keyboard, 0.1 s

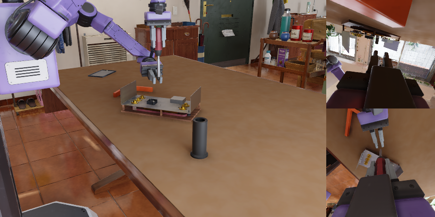R -23 164 1168, -1 100 0, 96 0 27, 28. L -31 314 1190, 27 27 -93, 96 0 28, 17. Base. Camera 1155, -1 35 94, 100 2 0

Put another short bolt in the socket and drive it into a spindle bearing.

R> d7 r2 w2 e2 x28 L> a7 w12 i1 e1 z3
